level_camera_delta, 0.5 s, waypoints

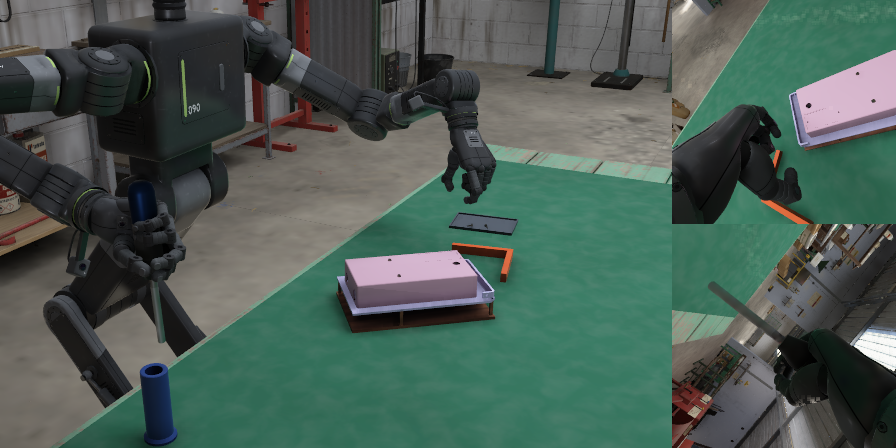R -237 421 920, 27 8 -96, 95 12 27, 0, tips 16 42 121, 23 56 124, 6 55 123, -10 37 75, -22 36 73. L 237 547 1518, -15 99 8, -41 -13 90, 30, tips 17 -15 109, 16 -76 108, 6 -44 74, -10 -40 66, -21 -39 59. Base. Camera 719, 0 37 93, 100 1 0

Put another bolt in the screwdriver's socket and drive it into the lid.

R538506480501500500500t500500500i499498499m500500500r500503489l501503486 L527447592522429523477t501484497i502514499m500500500r500500499l500500500 B500500500
